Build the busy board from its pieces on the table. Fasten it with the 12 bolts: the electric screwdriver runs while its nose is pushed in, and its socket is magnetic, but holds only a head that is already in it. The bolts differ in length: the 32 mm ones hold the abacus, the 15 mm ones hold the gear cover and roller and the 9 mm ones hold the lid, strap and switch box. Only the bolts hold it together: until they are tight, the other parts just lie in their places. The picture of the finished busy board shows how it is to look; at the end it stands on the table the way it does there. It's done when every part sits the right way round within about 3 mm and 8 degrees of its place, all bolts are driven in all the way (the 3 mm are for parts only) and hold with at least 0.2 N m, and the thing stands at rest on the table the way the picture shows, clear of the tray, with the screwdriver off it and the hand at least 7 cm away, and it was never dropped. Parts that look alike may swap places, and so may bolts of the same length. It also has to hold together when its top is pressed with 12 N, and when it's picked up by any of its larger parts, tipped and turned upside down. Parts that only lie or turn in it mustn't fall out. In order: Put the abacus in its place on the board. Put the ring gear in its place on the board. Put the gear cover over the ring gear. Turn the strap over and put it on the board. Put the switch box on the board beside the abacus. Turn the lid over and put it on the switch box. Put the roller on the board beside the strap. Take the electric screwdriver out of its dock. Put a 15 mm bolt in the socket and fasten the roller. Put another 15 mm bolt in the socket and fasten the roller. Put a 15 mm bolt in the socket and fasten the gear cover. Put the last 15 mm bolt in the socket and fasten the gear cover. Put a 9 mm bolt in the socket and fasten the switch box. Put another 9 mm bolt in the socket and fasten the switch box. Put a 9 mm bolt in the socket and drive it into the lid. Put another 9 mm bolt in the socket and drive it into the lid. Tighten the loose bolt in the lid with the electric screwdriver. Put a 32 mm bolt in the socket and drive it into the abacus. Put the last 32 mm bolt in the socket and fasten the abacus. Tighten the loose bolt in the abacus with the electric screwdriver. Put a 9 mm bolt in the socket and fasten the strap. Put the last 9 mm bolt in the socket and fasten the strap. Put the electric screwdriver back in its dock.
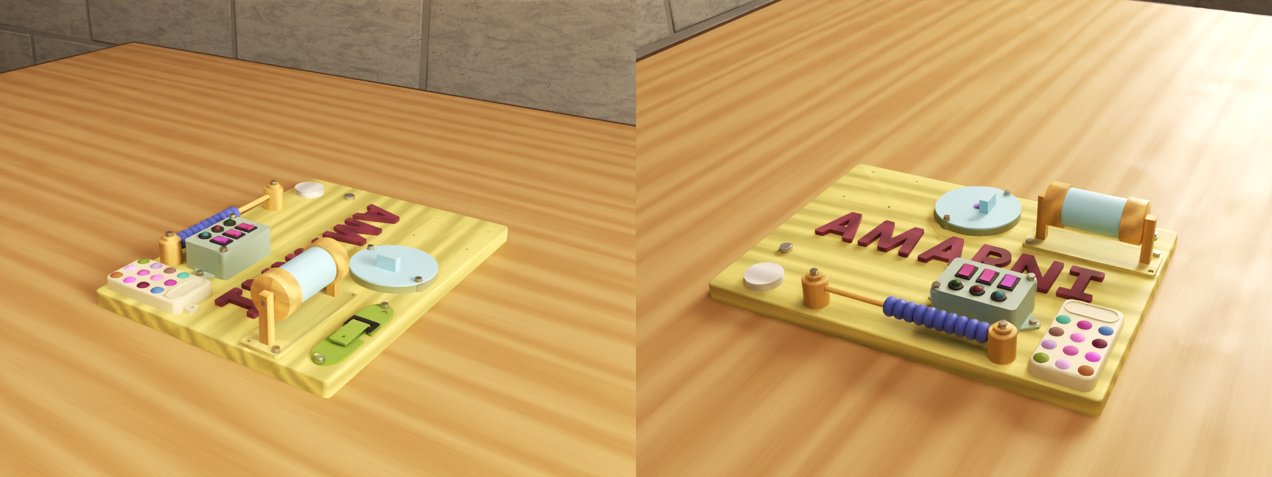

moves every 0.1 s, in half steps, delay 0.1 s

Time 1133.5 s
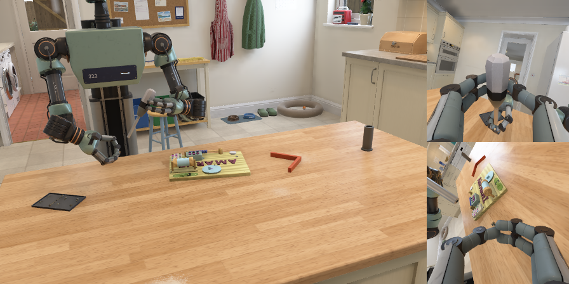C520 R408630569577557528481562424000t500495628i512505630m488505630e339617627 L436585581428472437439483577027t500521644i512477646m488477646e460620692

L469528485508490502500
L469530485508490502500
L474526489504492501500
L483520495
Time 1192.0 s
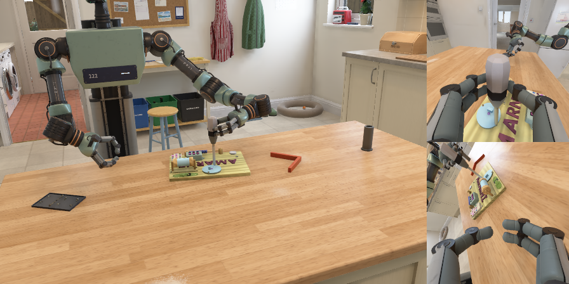C520 R407631569577557528481562424014t500484629i512515631m488515631e338617628 L496616592417525451450502586027t500522644i512477646m488478646e496596682

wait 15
L498498501
L497502503
L497504503
L498506501
hold
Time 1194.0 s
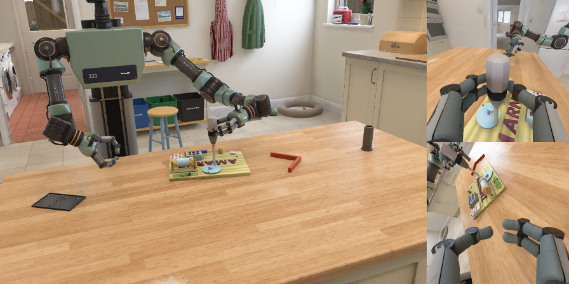C520 R407631570577557528481562424014t500484629i512515631m488515631e338617628 L496616592417525451450503586027t500522644i512477646m488478646e496596682

L498504501
hold
L498504501
hold
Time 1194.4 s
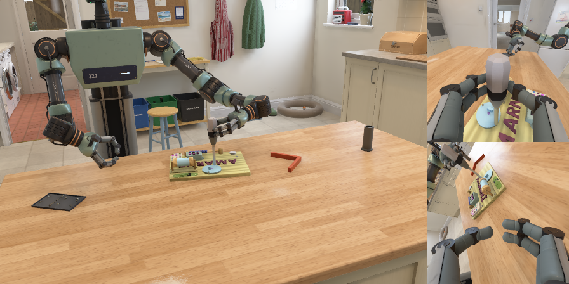C520 R407632570577557528481562424014t500484629i512515631m488515631e338617628 L496617592417525450450503586027t500522644i512477646m488478646e495596682

L498504501
hold
hold
L498504501i500526490
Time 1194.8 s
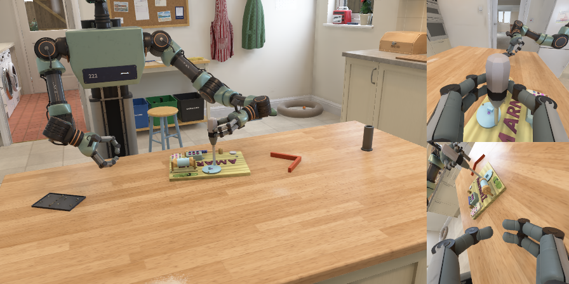C520 R407631570577557528481562424014t500484629i512515631m488515631e338617628 L496617592417525450449503586027t500522644i512477646m488478646e495596681

Lt500469484
L497504503i500524491m500523491
L497504503t500467483m500522492
Lm500524491
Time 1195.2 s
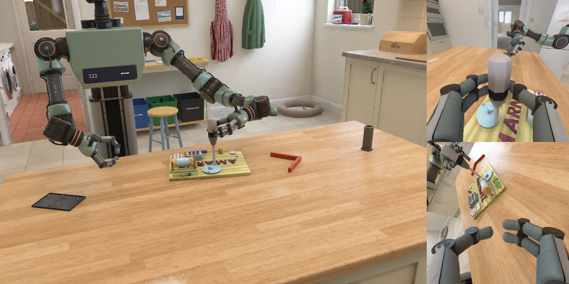C520 R407631570577557528481562424014t500484629i512515631m488515631e338617628 L496618592417525450449503586027t500523645i512478646m488479646e495597682

L498504501i500525490
L498506501i500526490
hold
L498504501
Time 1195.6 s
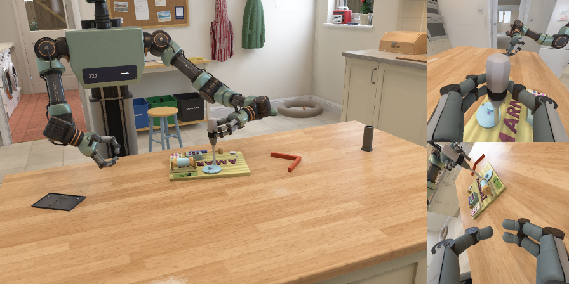C520 R407631570577557528481562424014t500484629i512515631m488515631e338617628 L496618592417525450449503586027t500522644i512477646m488478646e495596681

hold
hold
hold
L498506501
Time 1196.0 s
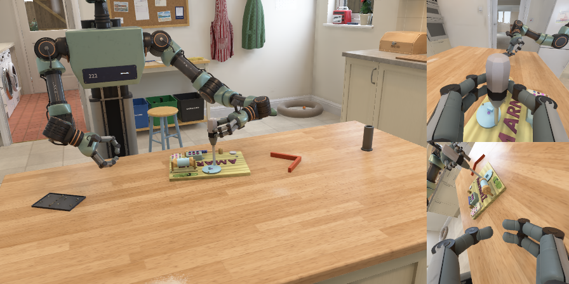C520 R407631570577557528481562424014t500484629i512515631m488515631e338617628 L496618592417525450450503586027t500522644i512477646m488478646e495596681

hold
hold
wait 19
L497504503502496501500
L497500503502492501500
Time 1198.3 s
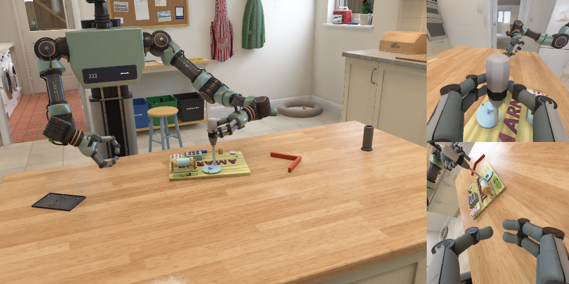C520 R407631570577557528481562424014t500484629i512515631m488515631e338617628 L496618592417524450449503586027t500522644i512477646m488478646e495597681

L499496504501490498500
L499494504501490498500
L497496503500492500500
L497496503500492500500
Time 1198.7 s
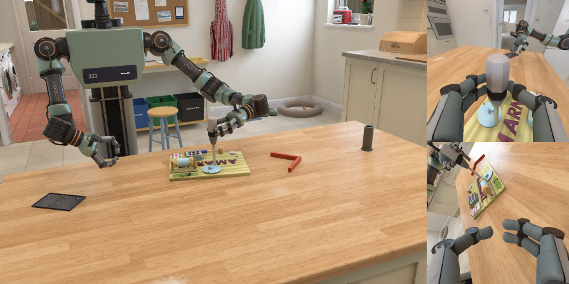C520 R407631570577557528481562424014t500484629i512515631m488515631e338617628 L496617592421525445444503583027t500521644i512477646m488477646e496597687

L498496501500496500500
L498496501500504500500
L498496501500508500500
L498494499500508500500
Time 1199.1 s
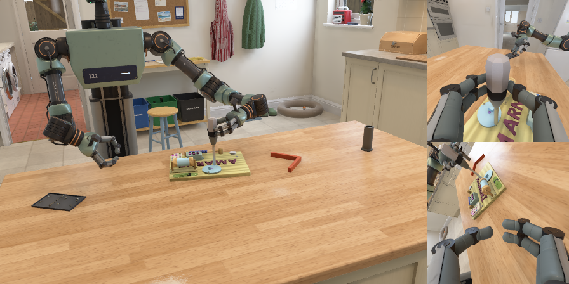C520 R407631570577557528481562424014t500484629i512515631m488515631e338617628 L496617592421525445443503582027t500521644i512477646m488477646e496597688

L498494501500502500500
L495494503500496500500
L495494503500494500500
L497492503500492500500
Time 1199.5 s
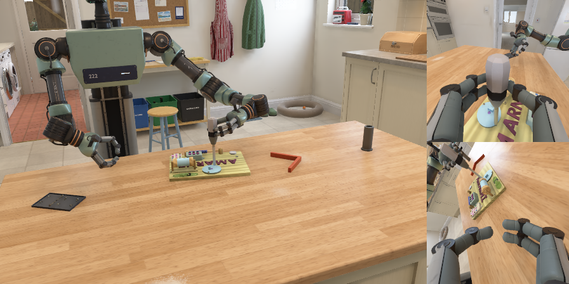C520 R407631569577557528481562424014t500484629i512515631m488515631e338617628 L496617592420525445444502583027t500521644i512477646m488477646e496597687

L498492501500496500500
L498494501500504500500
L498496501500508500500
L498496499500508500500
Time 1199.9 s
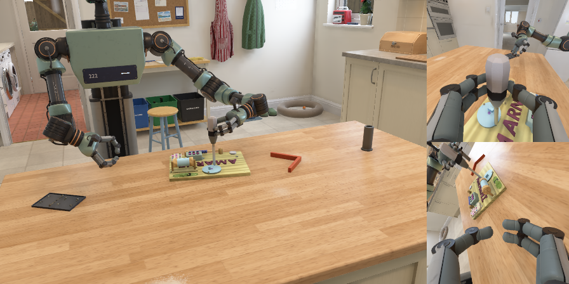C520 R407631570577557528481562424014t500484629i512515631m488515631e337617628 L496616592421525445443502582027t500521644i512477646m488477646e496597688

L498496501498502499500
L497494503498496499500
L497494503500492500500
L497494503500492500500
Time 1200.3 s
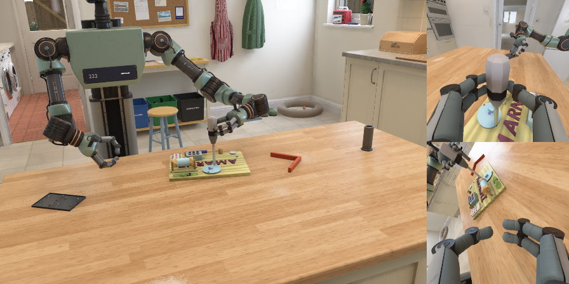C520 R407631569577557528481562424014t500484629i512515631m488515631e337617628 L496616592420525445443503582027t500521644i512477646m488477646e496597687

L498492501500498500500
L498492501500504500500
hold
hold
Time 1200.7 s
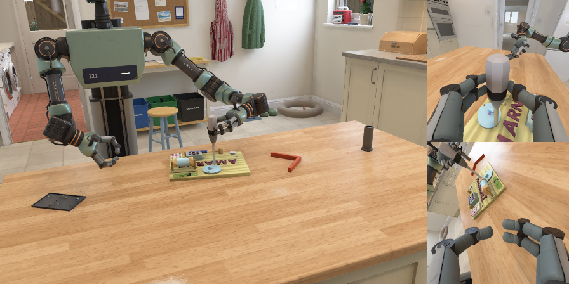C520 R407631569577557528481563424014t500484629i512515631m488515631e337617628 L496615592421525444443502582027t500521644i512477646m488477646e496596689

hold
hold
hold
hold
hold
hold
hold
Lt500470485
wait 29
Li500527489
hold
hold
hold
hold
hold
hold
hold
hold
hold
hold
Lm500526489
hold
hold
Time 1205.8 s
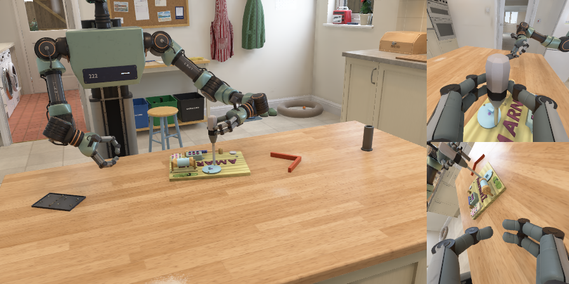C520 R407631569577557528481562424014t500484629i512515631m488515631e337617628 L496615592421525444443502582027t500522644i512477646m488477646e496596688

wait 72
R494500498501504502500 L498492501
R482504489506516508500 L495476503
R468508479510530517500 L495454503
R458514470514542524500 L498432501
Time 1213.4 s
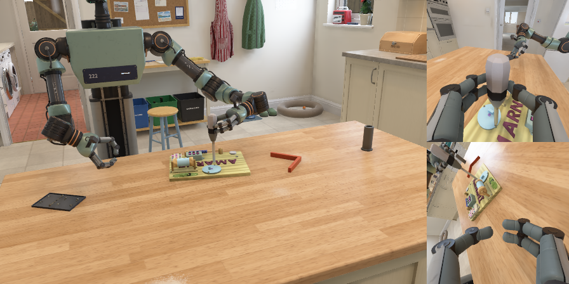C520 R405632568576560523472564428014t500484629i512515631m488515631e336617628 L496612592421525444443502582027t500522644i512477646m488477646e497596689

R454518463518550527500 L494418500499500502500
R453518459517552529500 L470420494498500508500
R451518458517552529500 L445432489494498513500
R453516459517554529500 L423454486493496519500
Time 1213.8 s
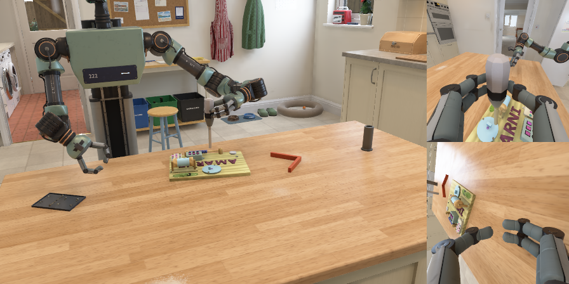C520 R395637559567574505436561454014t500484629i512515631m488515631e332618629 L492597591420521444443501582027t500522644i512477646m488477646e500592691

R453516459516554531500t500501500i500499500 L409472484493496525500
R456516457518552532500 L405482485493496527500
R454518457519552530500 L404484487491496527500
R453518459517552529500 L408484488491496525500
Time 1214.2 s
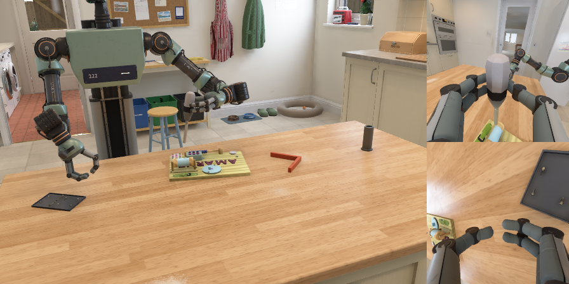C520 R385641550548587493412548493013t500485629i512514631m488515631e333617626 L473591587420504441441495580027t500522644i512477646m488477646e495598695

R453518459516552531500m500499500 L406484487491496525500
R456516457516554531500 L405482485491496525500
R456516455517552529500 L407482483492496523500
R456518457517552529500 L412484487492496523500
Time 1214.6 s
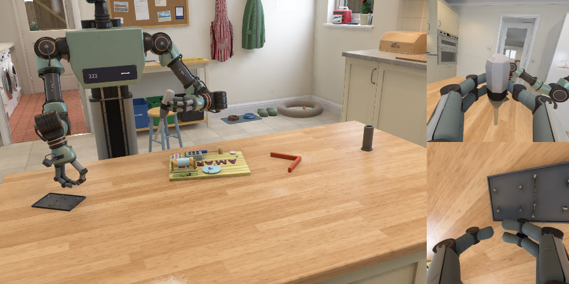C520 R374645540524597491409525534012t500485629i512514631m488514631e336613619 L453587583422485439440489579027t500521644i512477646m488477646e482609695

R455516459517550529500 L422486490494496521500
R463514467514542524500 L442490493496498515500
R475508479509530519500 L464490497497498510500
R486504490503516511500 L482494499
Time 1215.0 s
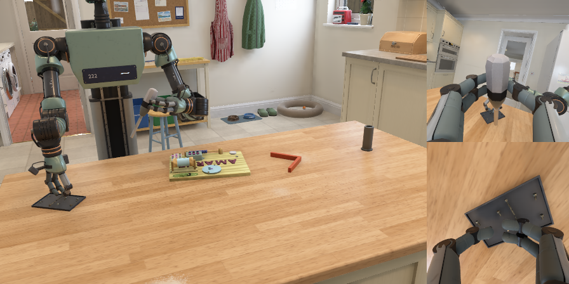C520 R366649532503600499424503565012t500485629i512514631m488514631e340606608 L438584581427472437440483578027t500522644i512477646m488477646e463619692

hold
R499498504500500500500
hold
hold
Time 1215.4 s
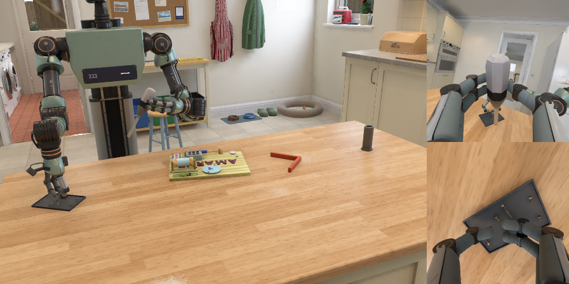C520 R365649532499600500427499568012t500485629i512514631m488514631e340604606 L437584580428472437439483578027t500521644i512477646m488477646e460620692

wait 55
R499500502500502500500 Lt500470486
R500512500500512500500t500503498i500497498m500497498
R501522498500518500500t500507496i500494497m500494497
R500522500500514500500t500511494i500491496m500491495
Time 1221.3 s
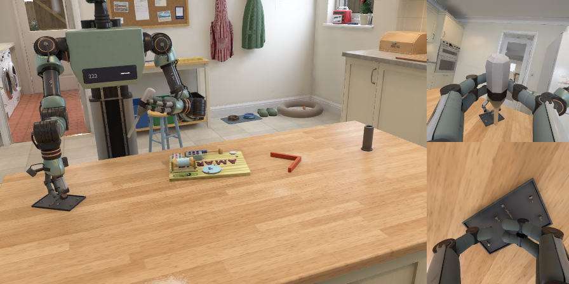C520 R365651531499600500429499571011t500485629i512514630m488513631e341604606 L437584580428472437439483578027t500522644i512477646m488477646e460620691

R499516502498506499500t500511494i500491496m500490495
R499510502t500507497m500493497 Lm500526490
Rt500494505i500504504m500505504
Rt500493506
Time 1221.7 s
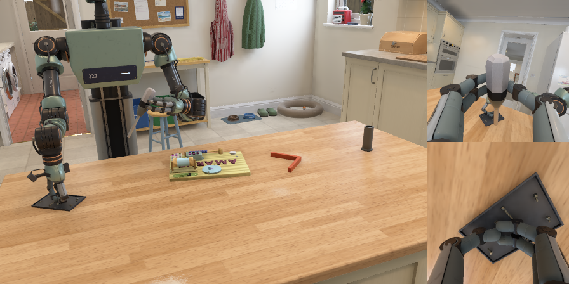C520 R365655531499600500434500575000t500496624i512505626m488504626e340604606 L437584580428472437439483578027t500522644i512477646m488477646e460620691

Li500527488
Rt500497502
hold
hold
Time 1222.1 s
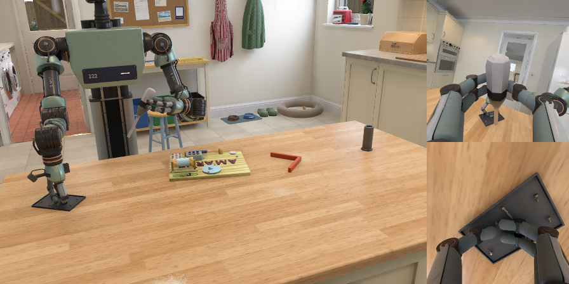C520 R365655531499600500434500575004t500489629i512510631m488510630e341604606 L437584580428472437439483578027t500522644i512477646m488478646e460620691

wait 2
R499502502
R499504504
R497504503
R498504501
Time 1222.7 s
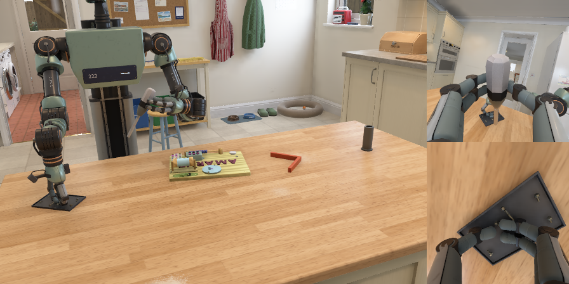C520 R365656531499600500434500575005t500489629i512510631m488510630e341604607 L437584580428472437439483578027t500522644i512477646m488478646e460620691

R499506502
R499498502
Ri500501500
hold
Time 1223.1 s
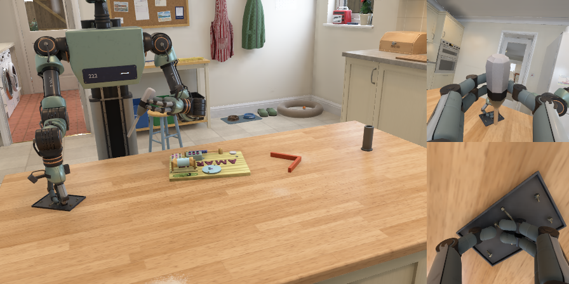C520 R365656531499600500434500575005t500489629i512510631m488511630e340604607 L437584580428472437439483578027t500522644i512477646m488478646e460620691

hold
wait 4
Rt500505500i500495500m500495500
R498500501
R498502501
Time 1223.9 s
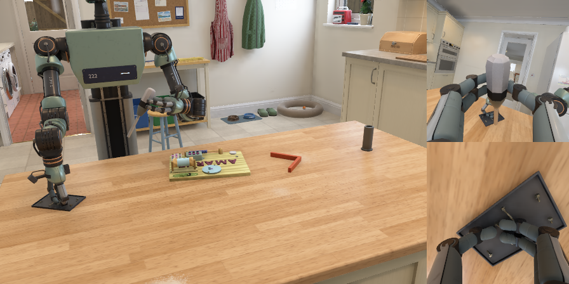C520 R365656531499600500434500575001t500491629i512509630m488509630e340605607 L437584580428472437439483578027t500522644i512477646m488478646e460620691

Rt500499500i500499500m500499500
Rt500501499i500499499m500499499
Rt500503498i500497499m500497499
hold
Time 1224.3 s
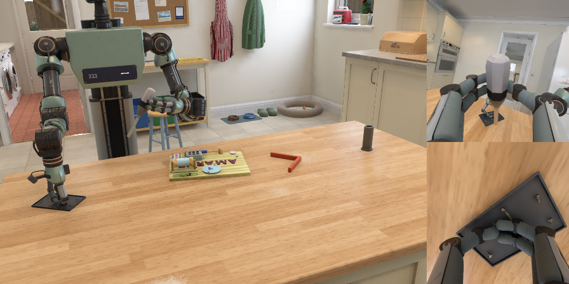C520 R365656531499600500434500575000t500493628i512506630m488506629e340604607 L437584580428472437439483578027t500522644i512477646m488478646e460620691

hold
Rt500501500i500499500m500499500
hold
hold
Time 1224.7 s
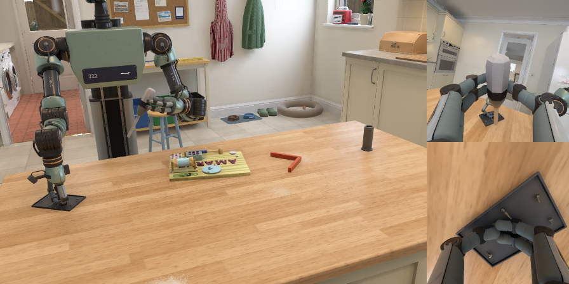C520 R365656531499600500434500575000t500494628i512504629m488504629e340604607 L437584580428472437439483578027t500522644i512477646m488478646e460620691

Rt500502499
R499500502
hold
Li500527489
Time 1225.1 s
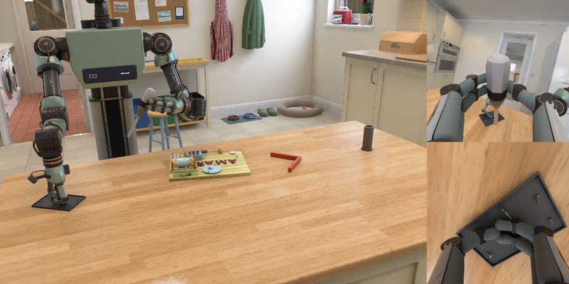C520 R365656531499600500434500575000t500495628i512504629m488504629e340604607 L437584580428472437439483578027t500522644i512477646m488478646e460620691

R499498502
R499494502
R499488502
R499480504
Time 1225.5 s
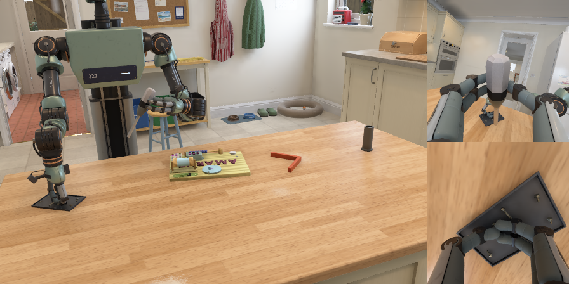C520 R365656531499600500434500575000t500495628i512505630m488504630e340605607 L437584580428472437439483578027t500522644i512477646m488478646e460620691

R500472506499496498500
R508466515496488493500
R519466524491476487500
R531470531487462480500
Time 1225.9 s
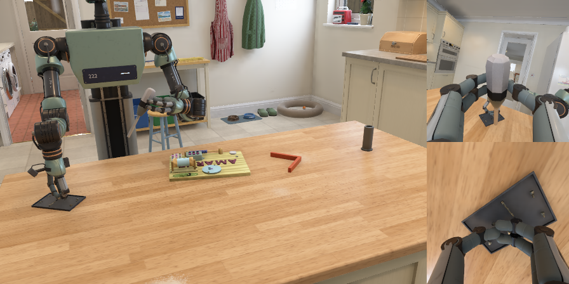C520 R366650533503600497429504570000t500495628i512505630m488504630e340606608 L437584580428472437439483578027t500522644i512477646m488478646e460620691

R539476539484452475500
R540478544482450474500
R540478544482450473500
R539478539482452473500
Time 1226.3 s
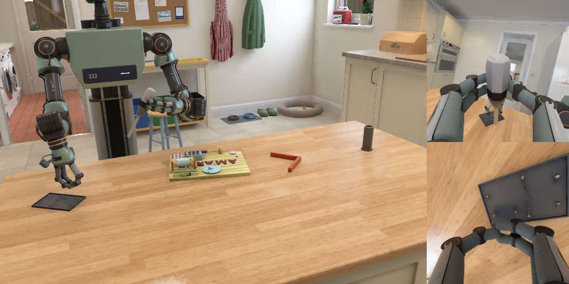C520 R375645541524597489412526540000t500495628i512505630m488504630e338613618 L437584580428472437439483578027t500522644i512477646m488478646e460620691

R539478539482450473500
R539478539482450473500
R539478541482448473500
R539478539482450473500
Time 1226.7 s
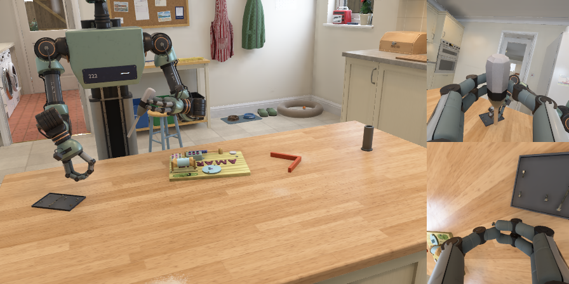C520 R384640549547588490412547500000t500495628i512505630m488504630e334617625 L437584580428472437439483578027t500522644i512477646m488478646e460620691

R540478538482452473500
R543478540482450473500
R543478540482448473500
R541478540482450473500
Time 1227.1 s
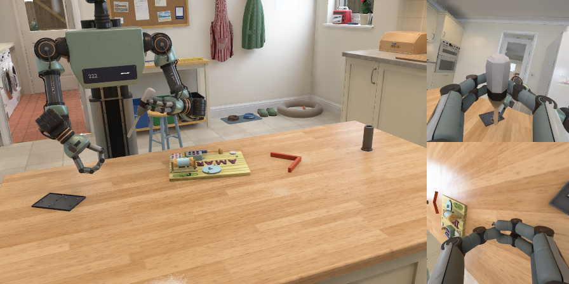C520 R394636557565576500430560462000t500495628i512505630m488504630e333618629 L437584580428472437439483578027t500522644i512477646m488478646e460620691

R542476538482450473500
R543476540482448473500
R540478538484452475500
R532482529487462480500
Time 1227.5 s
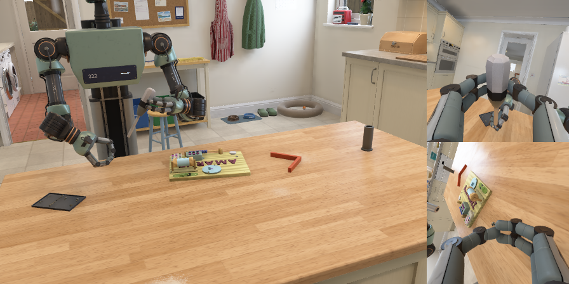C520 R404631566576563518463564433000t500495628i512505630m488504630e336618629 L437584580428472437439483578027t500522644i512477646m488478646e460620691

R521488522492474485500t500502499i500498499m500498499
R509494513496486493500t500503499
R500496506499496498500
hold
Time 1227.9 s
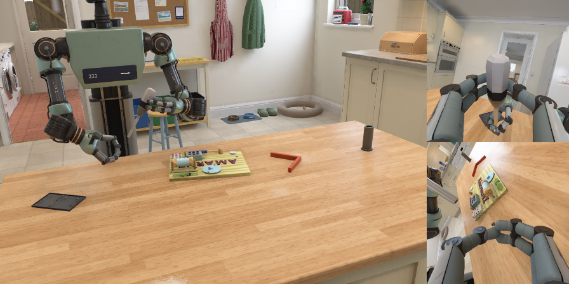C520 R409629570577557528481562424000t500495628i512504630m488504630e339616627 L437584580428472437439483578027t500522644i512477646m488478646e460620691

Ri500497499
Rm500497499
hold
Rt500503498
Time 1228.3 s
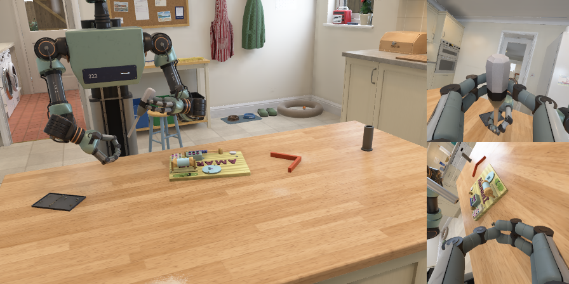C520 R408629570577557528481563424000t500495629i512504630m488504630e339617627 L437584580428472437439483578027t500522644i512477646m488478646e460620691

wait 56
L496500501496504499500
L490510499488514497500
L485516496483522495500
L483518495481526495500
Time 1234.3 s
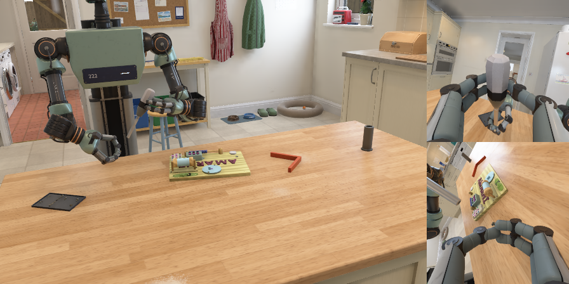C520 R408629570577557528481563424000t500495629i512504630m488504630e339617627 L436585580425470441443486581027t500522644i512477646m488478646e460620689

L483520495479526494500
R499498502 L480520497479526492500
L480518497483522493500
L483518495488514497500
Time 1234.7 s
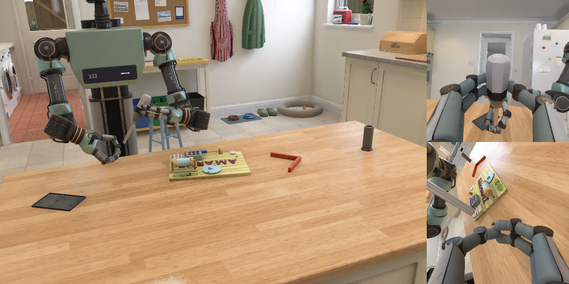C520 R408629569577557528481563424000t500495629i512504630m488504630e339617627 L432590580414466462459502591027t500522644i512477646m488478646e457618676

L488516497494506498500
L494506500
hold
L497496503
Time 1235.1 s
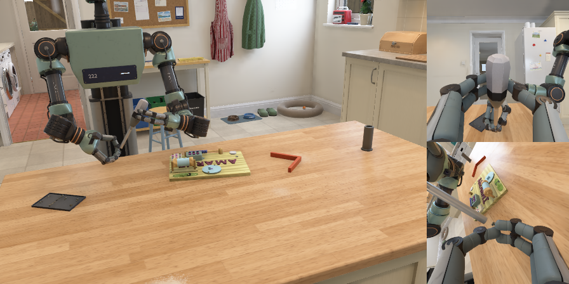C520 R408629569577557528481563424000t500495629i512504630m488504630e339617627 L430594579411466470466507594027t500522644i512477646m488478646e455617670

hold
hold
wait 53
L499498502t500469485i500526490
hold
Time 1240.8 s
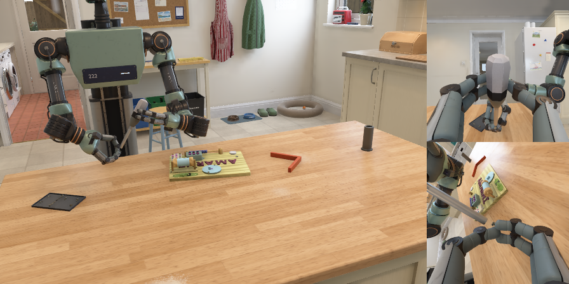C520 R408629569577557528481563424000t500495629i512504630m488504630e339617627 L429594579411466470465507594027t500522644i512477646m488478646e455617671

L501500502
R498496501 L501502502
L501502502
L499500502
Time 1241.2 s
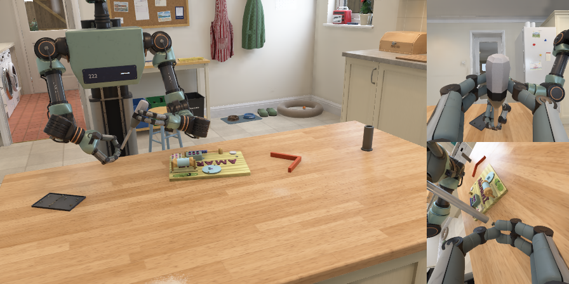C520 R408629569577557528481563425000t500495629i512504630m488504630e339617627 L430595579411466470465507594027t500521644i512477646m488478646e455617671

R499498502 L498500501
L498502501
L496502501
L496500501
